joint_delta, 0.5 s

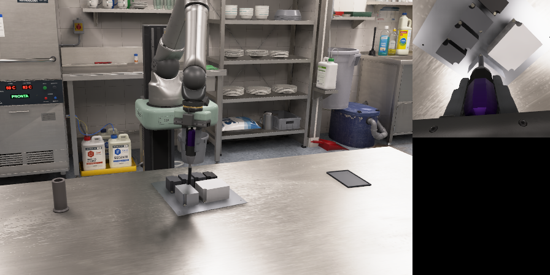R joints -15 33 -21 117 16 27 23, 508 -30 170, 8 -7 -99, 63 78 0, 31. Torso joints 585. Base. Camera 1755 -408 595, -91 31 -29, 32 95 2

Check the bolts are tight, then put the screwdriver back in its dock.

R517526516496511476488469
